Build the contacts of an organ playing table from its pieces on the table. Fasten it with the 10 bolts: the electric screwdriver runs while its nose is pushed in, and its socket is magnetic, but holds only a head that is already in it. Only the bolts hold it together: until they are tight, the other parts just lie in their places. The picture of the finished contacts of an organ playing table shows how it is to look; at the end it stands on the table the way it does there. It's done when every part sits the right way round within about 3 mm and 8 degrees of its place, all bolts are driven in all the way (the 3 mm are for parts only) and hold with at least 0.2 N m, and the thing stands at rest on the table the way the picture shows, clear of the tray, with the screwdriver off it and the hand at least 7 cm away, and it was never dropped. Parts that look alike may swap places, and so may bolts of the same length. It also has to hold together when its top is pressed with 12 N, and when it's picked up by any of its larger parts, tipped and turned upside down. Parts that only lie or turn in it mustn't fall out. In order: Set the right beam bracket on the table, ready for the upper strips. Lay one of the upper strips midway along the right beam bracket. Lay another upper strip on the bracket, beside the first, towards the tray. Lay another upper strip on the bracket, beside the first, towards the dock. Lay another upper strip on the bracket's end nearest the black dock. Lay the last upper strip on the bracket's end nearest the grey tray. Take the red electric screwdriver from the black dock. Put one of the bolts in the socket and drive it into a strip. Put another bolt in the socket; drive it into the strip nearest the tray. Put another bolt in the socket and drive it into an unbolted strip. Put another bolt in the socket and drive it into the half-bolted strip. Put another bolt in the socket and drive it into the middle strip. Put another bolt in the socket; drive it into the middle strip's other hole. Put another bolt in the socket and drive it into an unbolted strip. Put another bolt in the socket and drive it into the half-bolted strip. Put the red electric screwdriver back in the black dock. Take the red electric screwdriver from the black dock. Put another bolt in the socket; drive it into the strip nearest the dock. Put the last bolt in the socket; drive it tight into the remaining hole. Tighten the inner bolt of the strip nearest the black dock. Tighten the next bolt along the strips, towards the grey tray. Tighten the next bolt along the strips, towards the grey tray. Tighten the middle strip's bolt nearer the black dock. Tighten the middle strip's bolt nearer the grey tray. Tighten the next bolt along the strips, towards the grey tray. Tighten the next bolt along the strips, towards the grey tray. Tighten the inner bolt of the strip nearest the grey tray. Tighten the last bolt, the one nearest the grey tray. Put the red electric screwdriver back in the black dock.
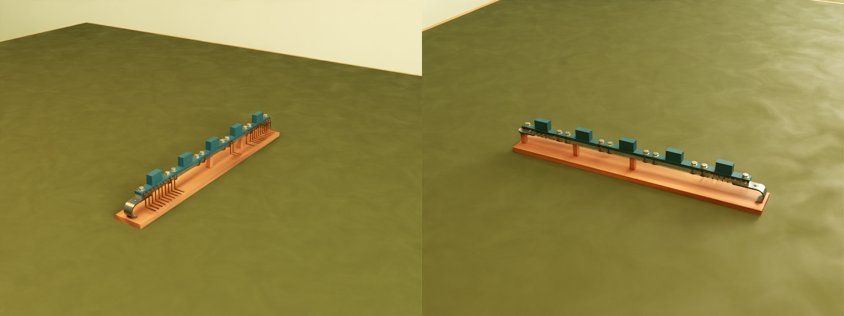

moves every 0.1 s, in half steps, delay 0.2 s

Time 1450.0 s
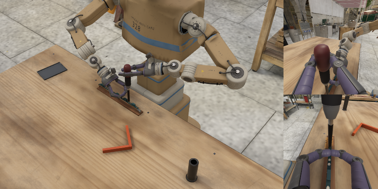C542 R472779556561556444433500426000t500494630i500505630e409732649 L477736559402511519518496598013t500492650i500463657e602725529

Lt506449456i494562483
Lt506450459i494562483
Lt505451460i494562483
Lt506449456i494562483
Lt506450458i494562483
Lt506450459i494561483
Lt505452461i494561483
Lt506450458i494561483
Lt505451460i494561484
Lt506449457i494561484
Lt506450458i494561484
Lt505451461i494562484
Lt506449457i494562483
Lt505452461i494563483
Lt506450460i494563483
Lt505452461i494562483
Lt506449457i494562483
Lt506448456i494562483
L498498502t506450459i494562483
L500502502t506451460i494562483
L500504502t505452461i494562483
L500502502t505451460i494562483
Lt505452461i494562483
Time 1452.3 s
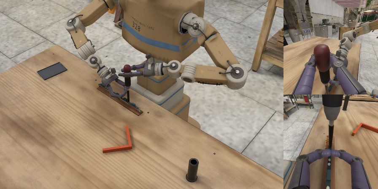C542 R472779556561556444433500426000t500494630i500505630e409732649 L477736559402511519519496598013t500492650i500463657e602726529

Lt506450458i494562483
Lt506452461i494562483
Lt506449456i494562483
Lt506449457i494562483
Lt506452461i494562483
Lt506450459i494562483
Lt506451460i494562483
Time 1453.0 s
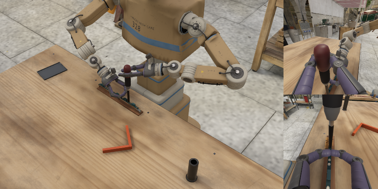C542 R472779556561556444433500426000t500494630i500505630e409732649 L477736559402511519518497598013t500492650i500463657e602726529

Lt506449457i494562483
Lt506450458i494562483
Lt506449457i494562483
Lt506451460i494562483
Lt505452461i494562483
Lt506450458i494562483
